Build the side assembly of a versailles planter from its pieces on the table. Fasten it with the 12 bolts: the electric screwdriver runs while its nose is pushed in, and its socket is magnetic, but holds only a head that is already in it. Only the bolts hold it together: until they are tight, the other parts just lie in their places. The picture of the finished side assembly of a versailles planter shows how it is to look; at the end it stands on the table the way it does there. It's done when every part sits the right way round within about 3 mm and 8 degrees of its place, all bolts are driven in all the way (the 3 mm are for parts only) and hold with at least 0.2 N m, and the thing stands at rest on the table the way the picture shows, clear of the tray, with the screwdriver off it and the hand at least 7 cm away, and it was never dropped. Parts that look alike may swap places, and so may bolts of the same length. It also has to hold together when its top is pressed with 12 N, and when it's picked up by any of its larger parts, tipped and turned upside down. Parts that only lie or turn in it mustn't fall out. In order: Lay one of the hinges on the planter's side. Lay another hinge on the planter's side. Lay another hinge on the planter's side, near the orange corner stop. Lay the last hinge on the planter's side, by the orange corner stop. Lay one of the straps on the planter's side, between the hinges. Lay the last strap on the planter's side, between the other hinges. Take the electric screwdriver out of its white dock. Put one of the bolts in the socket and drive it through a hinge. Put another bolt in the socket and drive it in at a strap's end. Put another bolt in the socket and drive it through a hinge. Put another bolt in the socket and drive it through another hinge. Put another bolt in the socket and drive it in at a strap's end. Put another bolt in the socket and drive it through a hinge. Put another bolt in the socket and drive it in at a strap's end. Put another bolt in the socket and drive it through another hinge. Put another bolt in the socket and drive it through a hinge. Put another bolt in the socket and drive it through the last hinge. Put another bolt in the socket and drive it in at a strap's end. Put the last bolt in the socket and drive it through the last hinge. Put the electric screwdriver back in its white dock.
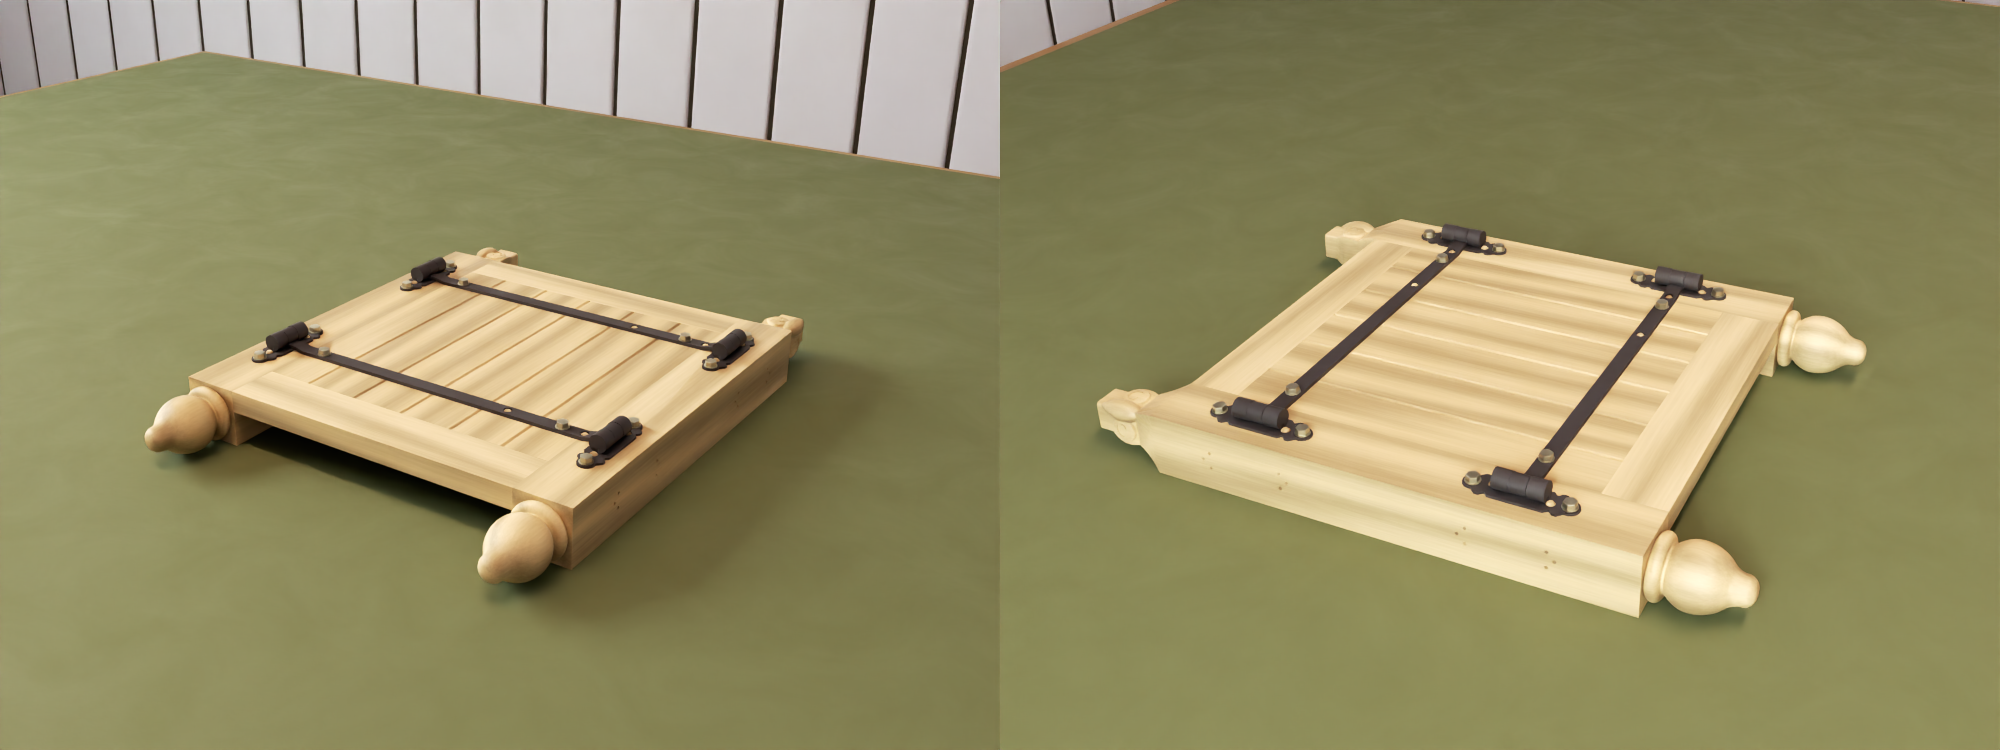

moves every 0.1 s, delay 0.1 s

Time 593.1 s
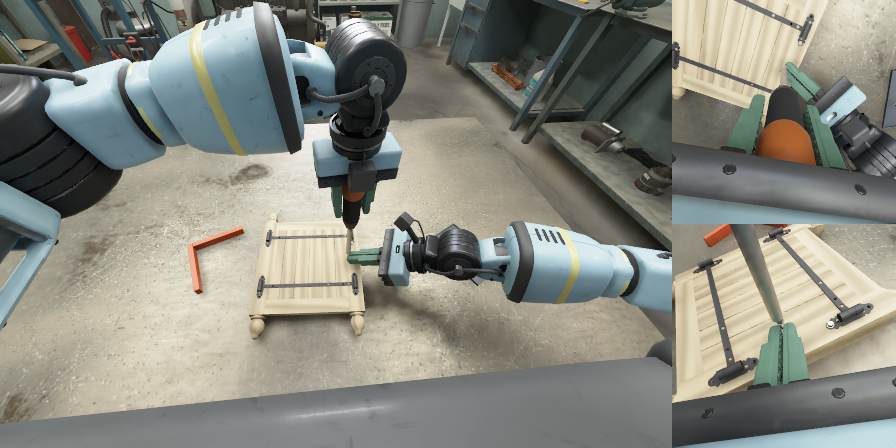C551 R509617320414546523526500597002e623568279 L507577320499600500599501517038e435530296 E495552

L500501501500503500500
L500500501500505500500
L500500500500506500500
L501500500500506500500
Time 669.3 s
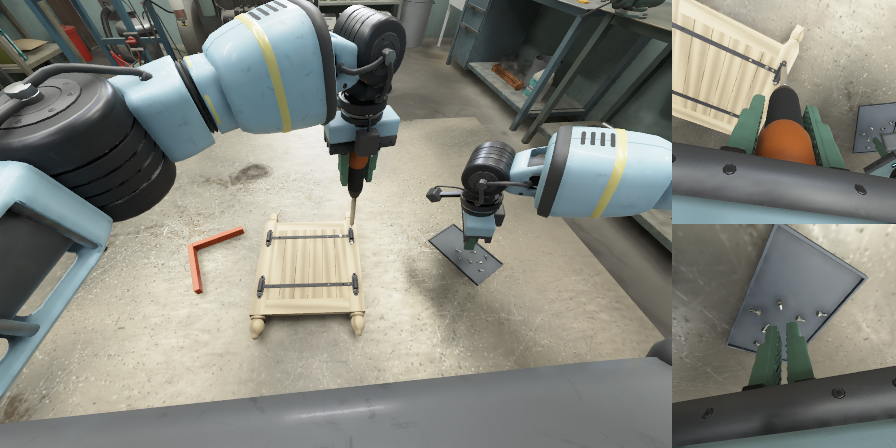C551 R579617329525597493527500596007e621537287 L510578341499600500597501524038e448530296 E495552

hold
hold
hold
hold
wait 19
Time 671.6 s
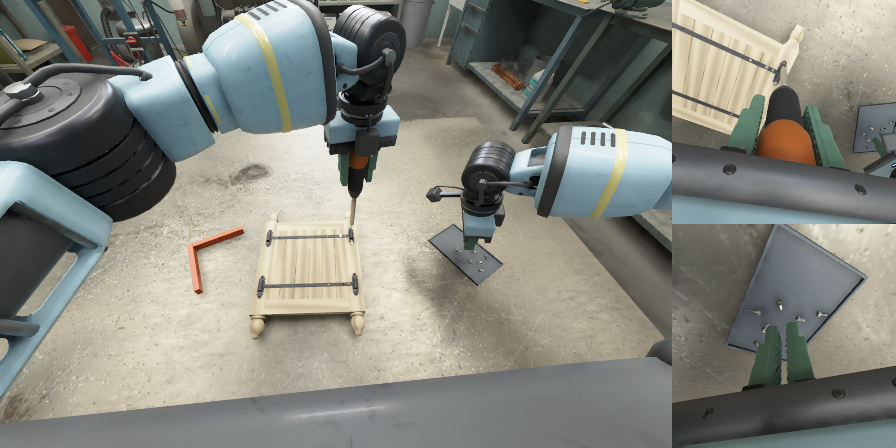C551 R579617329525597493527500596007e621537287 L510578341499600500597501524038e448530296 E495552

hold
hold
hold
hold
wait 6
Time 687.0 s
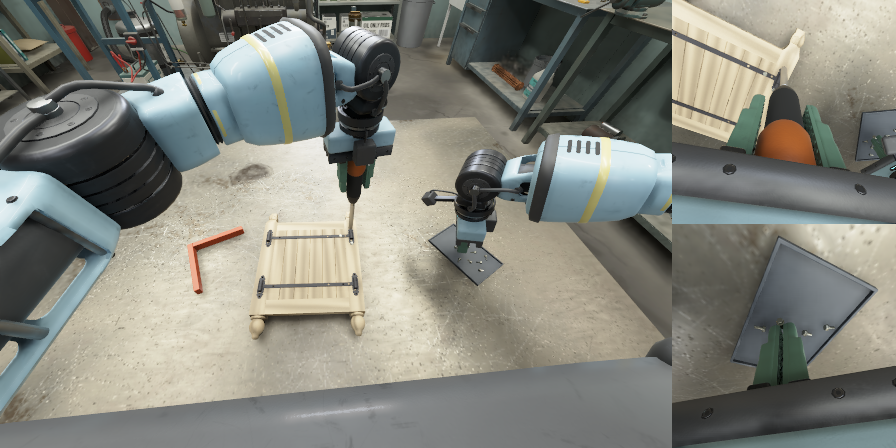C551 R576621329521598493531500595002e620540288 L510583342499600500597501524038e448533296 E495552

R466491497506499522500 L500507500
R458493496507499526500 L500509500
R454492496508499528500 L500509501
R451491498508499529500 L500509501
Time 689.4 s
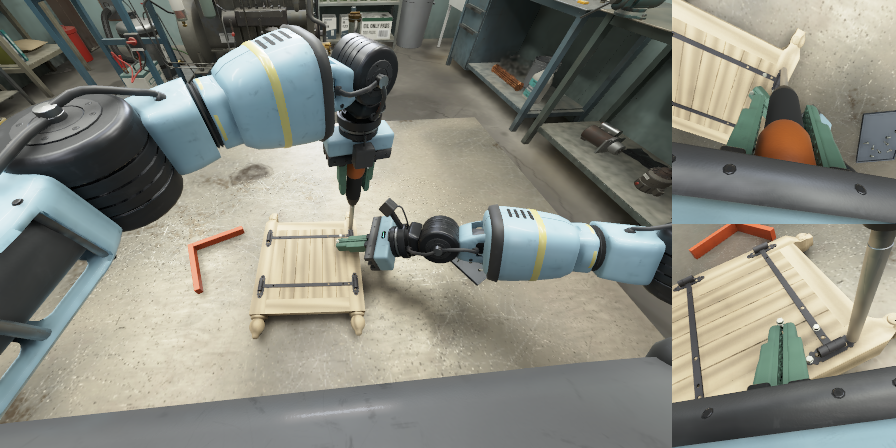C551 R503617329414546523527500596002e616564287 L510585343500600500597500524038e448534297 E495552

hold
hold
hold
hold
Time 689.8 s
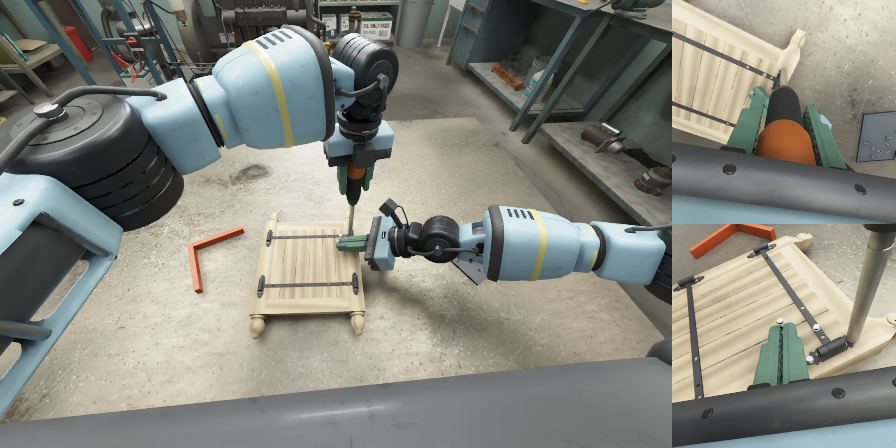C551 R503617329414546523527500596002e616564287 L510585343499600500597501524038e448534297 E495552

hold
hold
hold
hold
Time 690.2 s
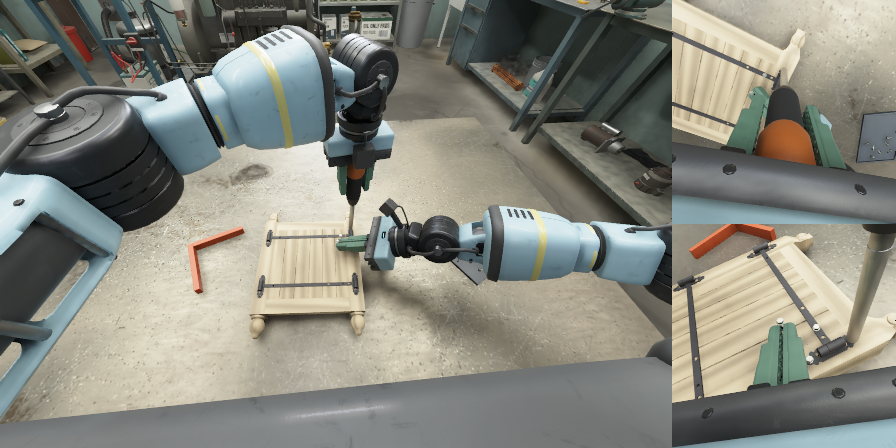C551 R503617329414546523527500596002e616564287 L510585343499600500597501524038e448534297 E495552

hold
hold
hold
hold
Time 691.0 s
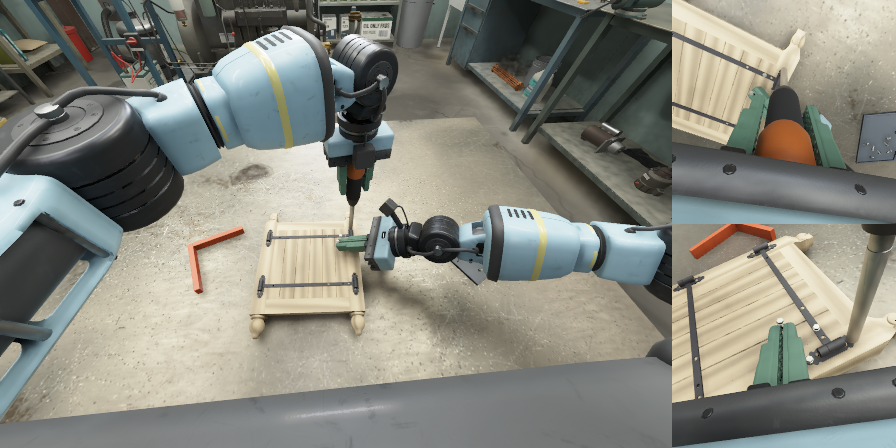C551 R503617329414546523527500596002e616564287 L510585343499600500597501525038e448534297 E495552

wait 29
L500505501
L499502501
L499496501
L499490501
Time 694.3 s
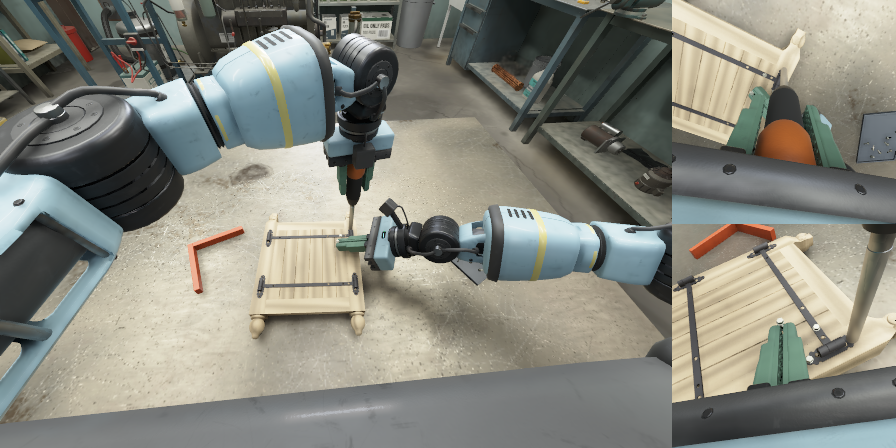C551 R503617329414546523526501596002e616564287 L510585343499600500597501524038e448534297 E495552

L498484498
L495480493
L492485487
L488489482
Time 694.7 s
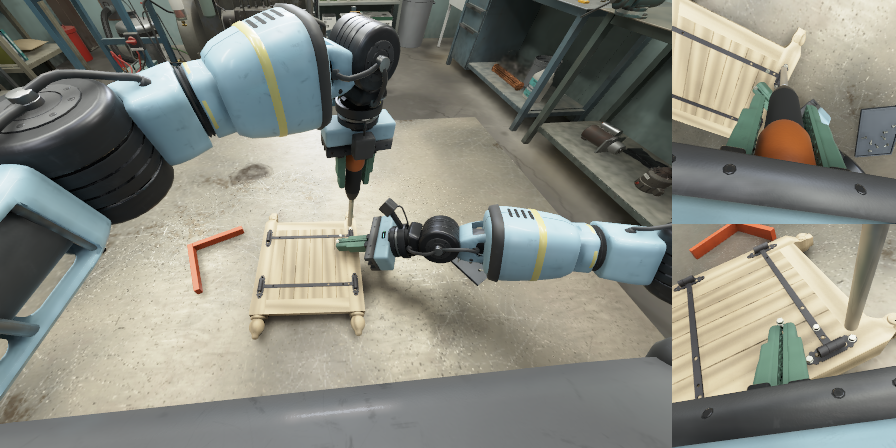C551 R503617328414546523526501596002e615564287 L509579341499600500597501524038e446531296 E495552

L487492479
L487493479
L490494482
L493496488
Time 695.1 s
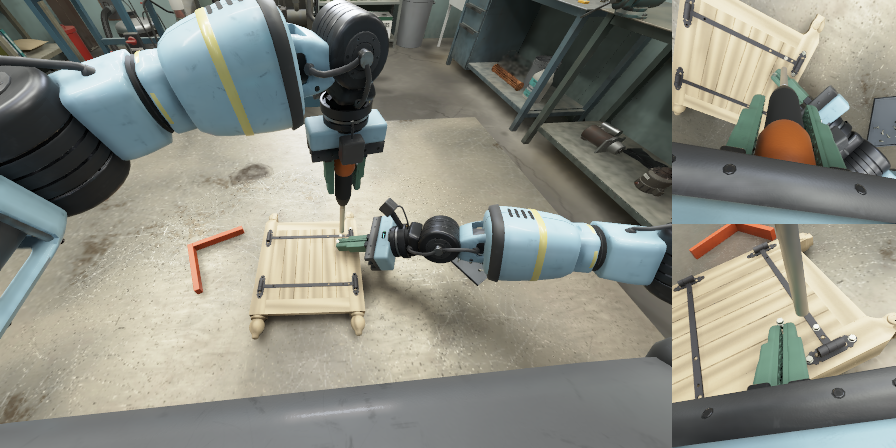C551 R503617329414546523526501596002e616564287 L503575333499600501597500524038e436529296 E495552

L496498493
L498499497
hold
hold
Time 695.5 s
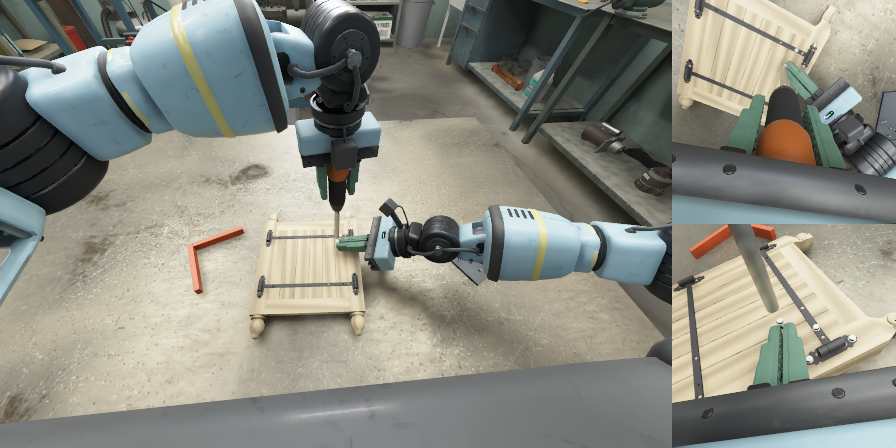C551 R503617329414546523526501596002e616564287 L501574329499600500597501524038e432528296 E495552

hold
hold
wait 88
L500500500500504500500
L500500501500510500500
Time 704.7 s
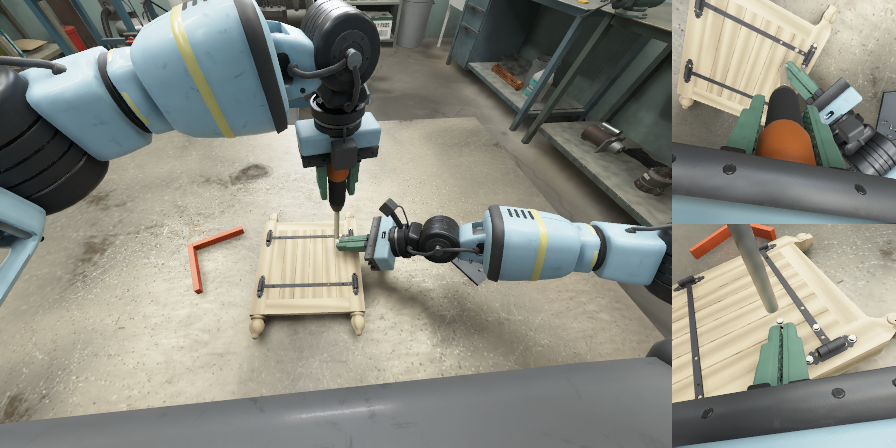C551 R503617329414546523526501596002e616564287 L501575329499600500597501524038e432528296 E495552

L500502501500517500500
L501503501500522500500
L501504501500524500500
L500504501500525500500
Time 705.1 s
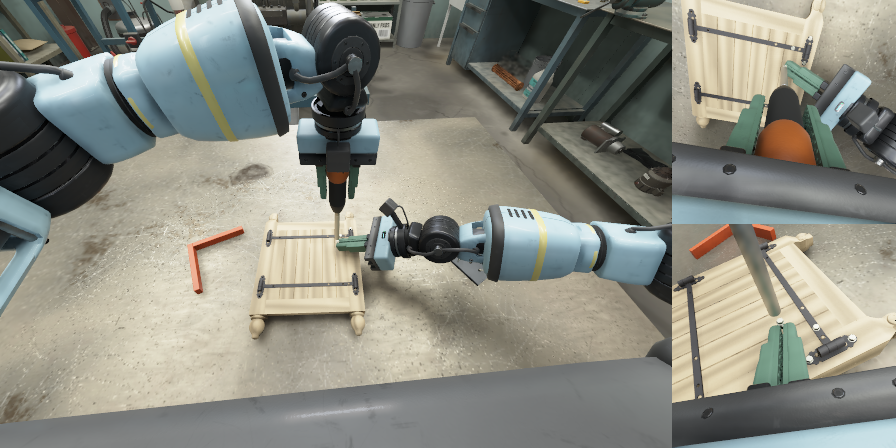C551 R503617329414546523526501596002e616564287 L502576329499600500600501496038e432529296 E495552

R501503500 L500504501500522500500
L501503501500517500500
L501503500500510500500
L500502500
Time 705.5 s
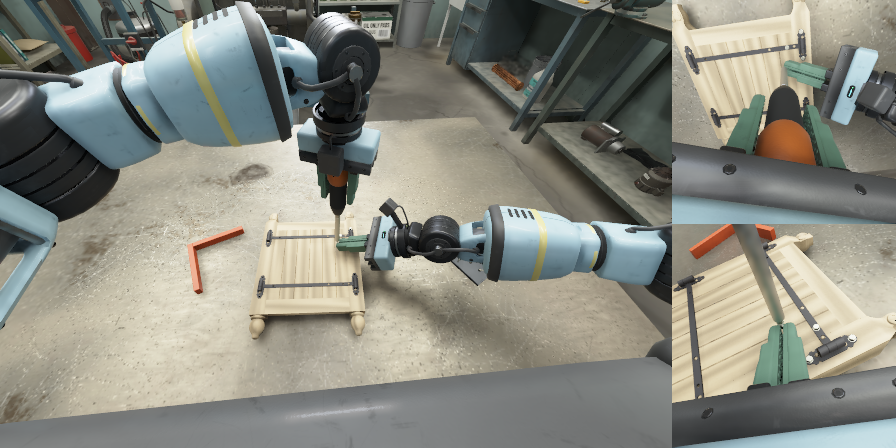C551 R503617329414546523526501596002e616564287 L502578329499600500594501467038e433531296 E495552

L499501500500498500500
L499501501500496500500
L499501500500494500500
L499501500500493500500
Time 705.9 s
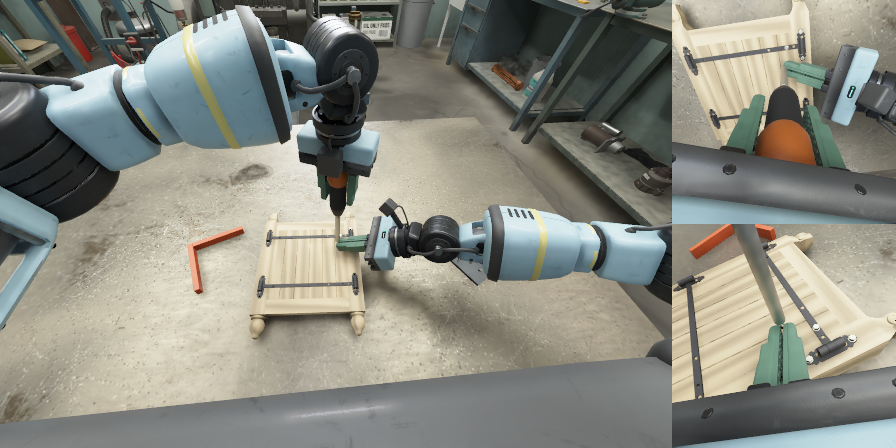C551 R503617329414546523526501596002e616564287 L502578329500600500595500469038e432531297 E495552

L500501500500494501500
L501501500500494501500
L501499501500493501500
L501499501500493500500
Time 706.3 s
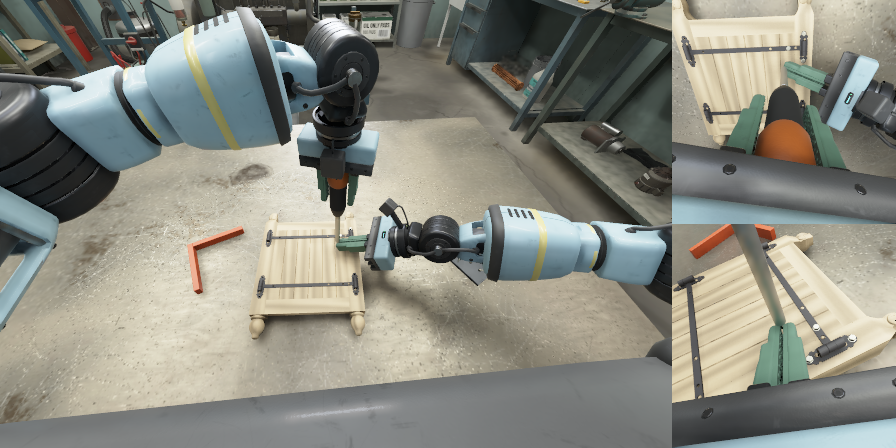C551 R503617329414546523526501596002e616564287 L502579329499600500598501479038e432531296 E495552

L500499501500494500500
L500499501500496500500
L500499501500499500500
L500499501501503500500
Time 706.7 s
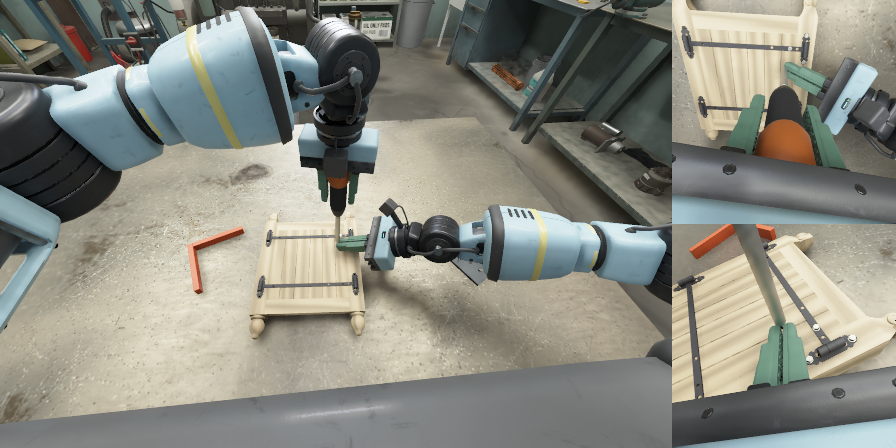C551 R503617329414546523526501596002e616564287 L502579330499600499599501486038e433531297 E495552

L500499500501506500500
L500500500501507500500
L500500500500505500500
L501499500500503500500
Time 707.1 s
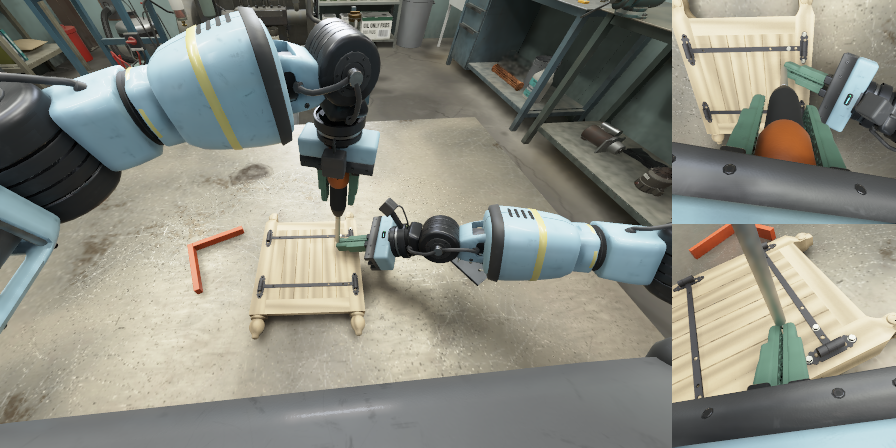C551 R503617329414546523527501596002e616564287 L502579329499600500598501478038e433531297 E495552

hold
hold
L500498500500500499500
hold
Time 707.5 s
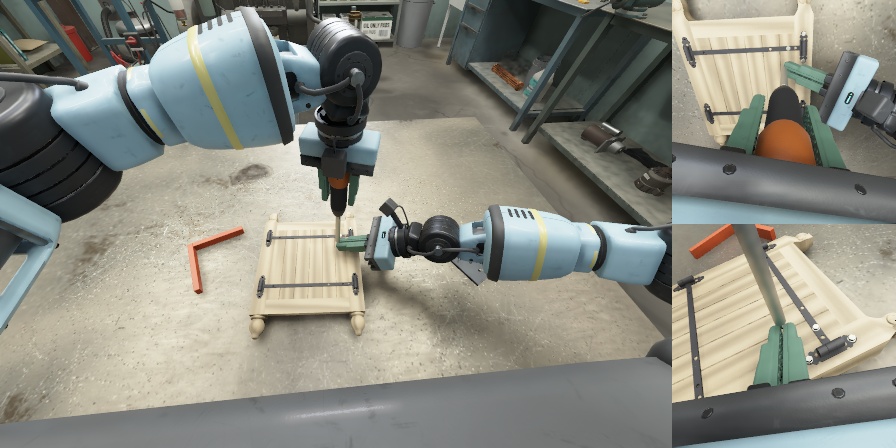C551 R503617329414546523526501596002e616564287 L502579329499600500597501477038e433531297 E495552

hold
hold
hold
hold
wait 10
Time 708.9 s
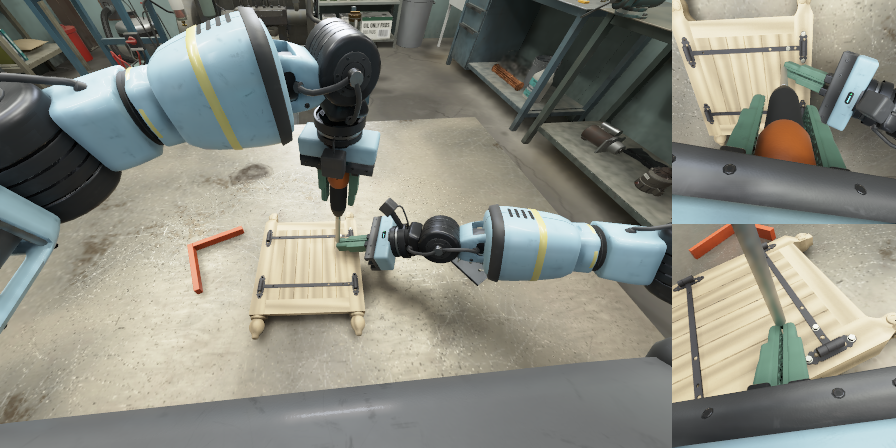C551 R503617329414546523527501596002e616564287 L502579329499600500597501477038e433531296 E495552

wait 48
R501504500500500499515
R501504500500500499507
hold
hold
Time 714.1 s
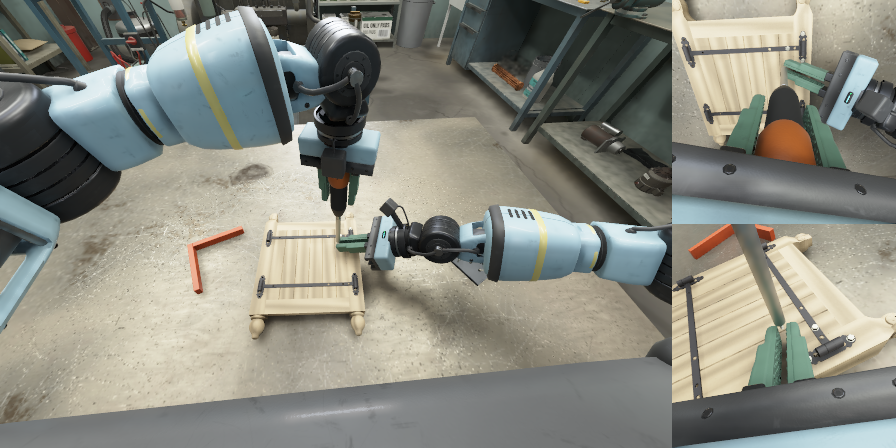C551 R503617329414546524527500596007e616564287 L502578329499600500597501477038e433531296 E495552

L500500500
hold
L500499500
L499497500
R502503499 L500494499
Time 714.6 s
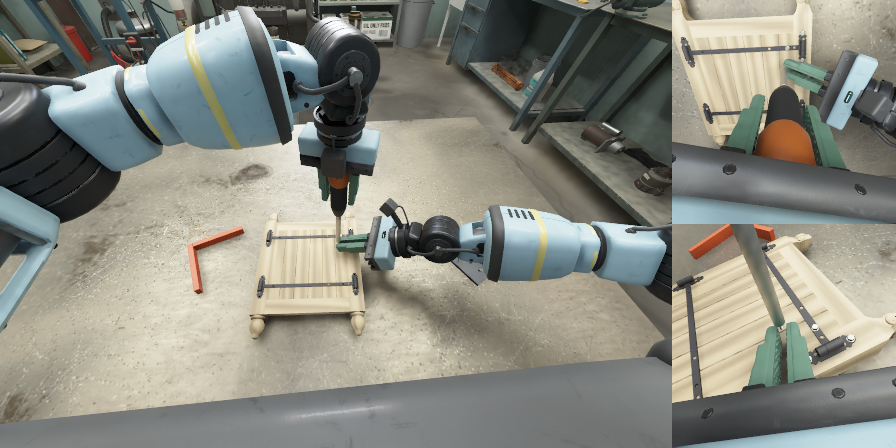C551 R503617329414546524527500596007e616564287 L502578329499600500597501477038e433531297 E495552

R507500498 L503492494
R514495496 L506492486
R523486494 L511495477
R530480493501499499500 L515499471
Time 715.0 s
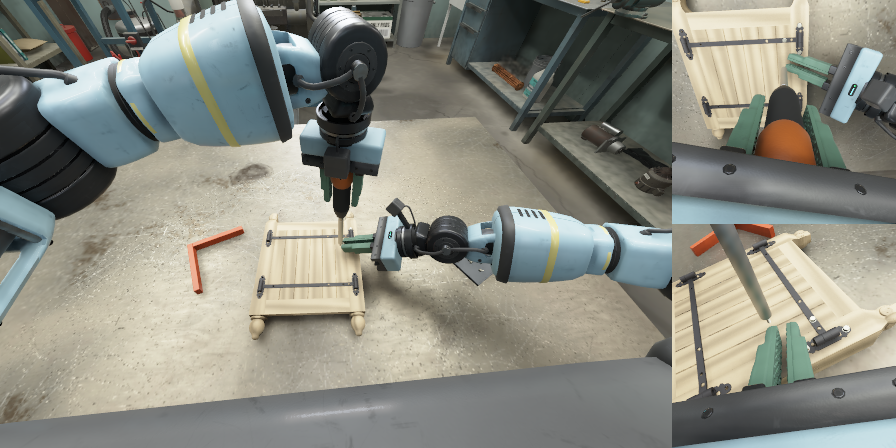C551 R507616327415547523527501596007e618563285 L504576325500600500597501477038e433530296 E495552

R532481493504497497500 L516503470
R531486493508495493500 L513504472
R528493495514492489500 L509503479
R526499498518489485500 L505501487
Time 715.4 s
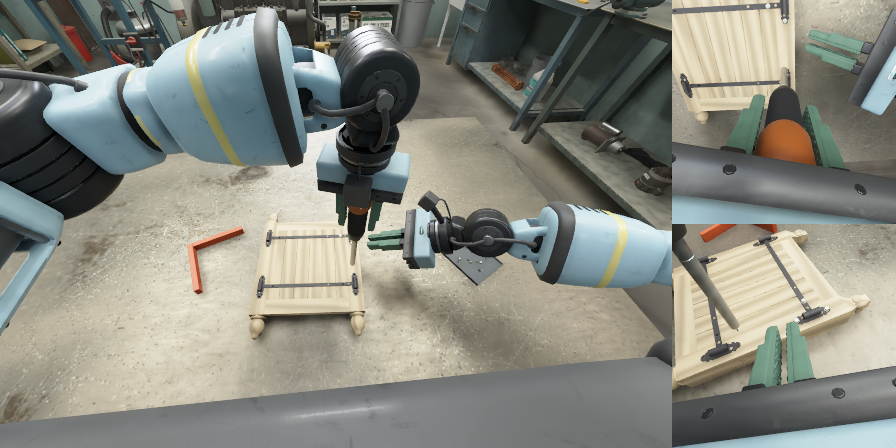C551 R521608325417551523521489597007e629558276 L510577313499600501597501477038e435530296 E495552

R525503500520487483500 L502500494
R525504501520485482500
R525504501520484482500
R526503501519483481500
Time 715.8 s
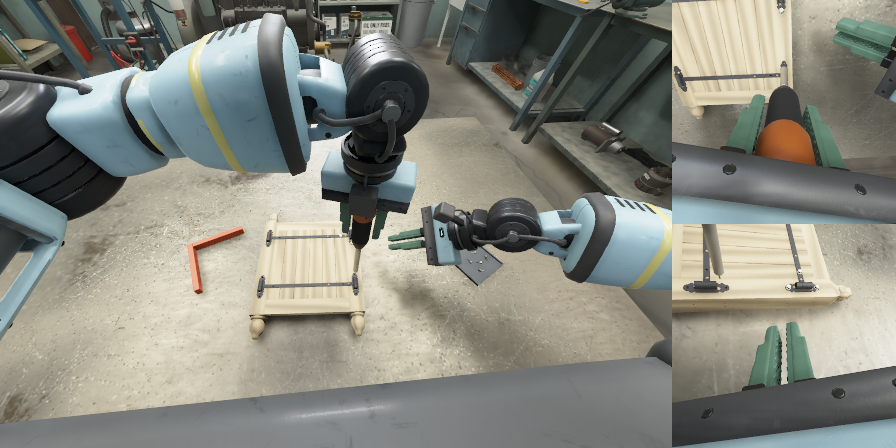C551 R532609325427564525494458591007e634553271 L511578310500600500597501477038e435530296 E495552

R526504500518482481500e506488494
R525504499517482482500
R526504500516481481500
R527503500515480481500 L500499500
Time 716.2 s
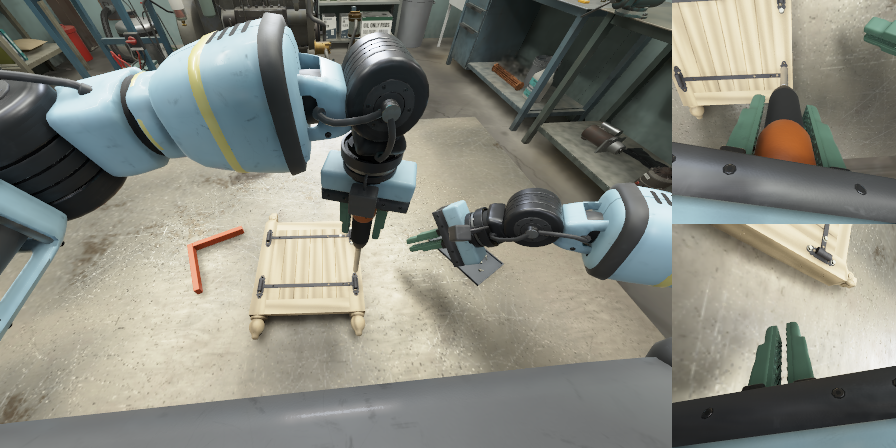C551 R544611325440576526457442570007e636549268 L511577310500600500597500477038e435530296 E495552

R527503501514479481500
R526504500513478481500
R526503500512478482500
R527502500511477482500
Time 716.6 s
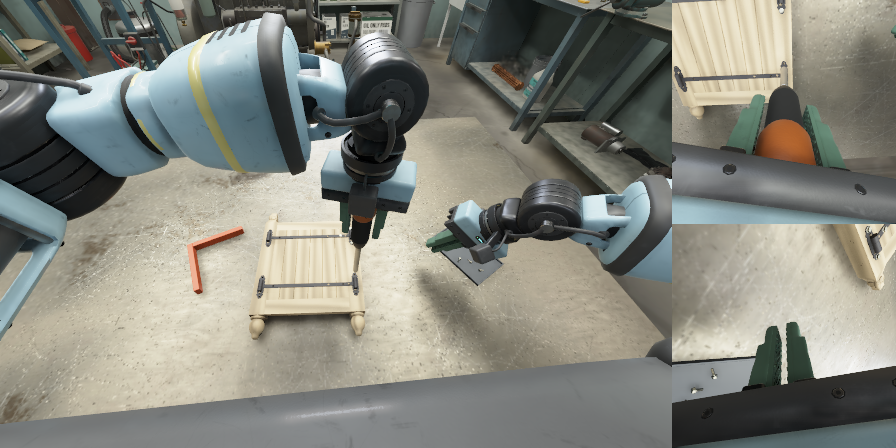C551 R556612325455585526423448537007e638546265 L511578310500600500597500477038e435530296 E495552

R526502500509476481500
R525502500508476481500
R525503500507476481500
R526503500506476482500e501494498
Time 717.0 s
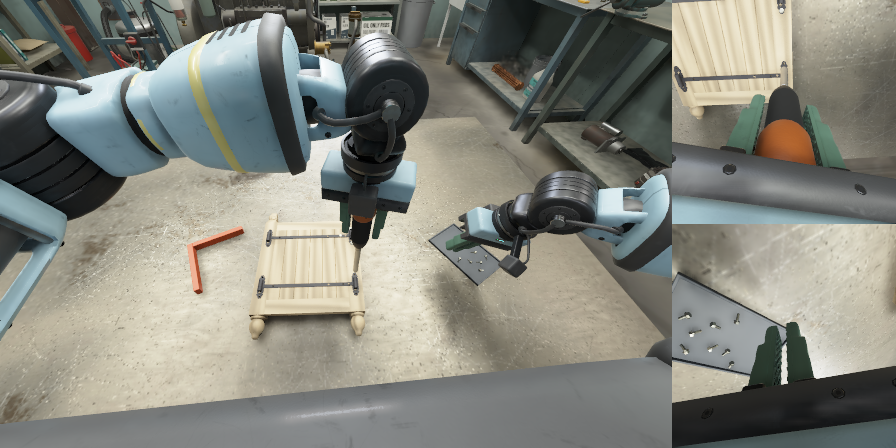C551 R567613326471592525405470499007e640545263 L511578310500600500597501477038e435530296 E495552

R526503500505476483500
R525505500504478484500
R518508499502484488500
R511508500501490492500
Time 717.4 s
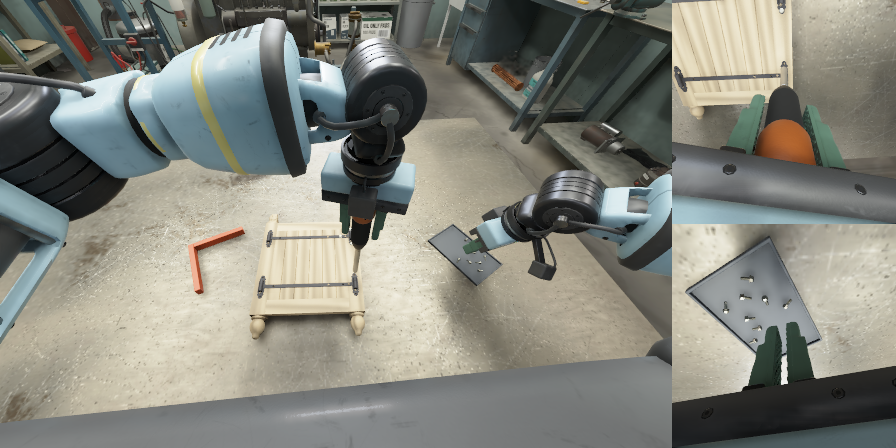C551 R578616326486596524407495465007e640544262 L511579311499600500597501477038e435531297 E495552

R505507500500495496500
R501504500
R499502500
hold
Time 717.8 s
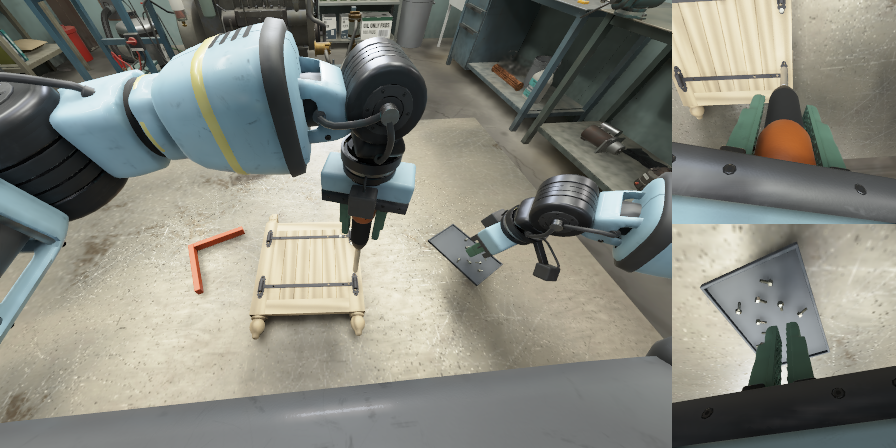C551 R580618326489597523409500458007e640544262 L511578311500600500597501477038e435531297 E495552

hold
hold
hold
hold
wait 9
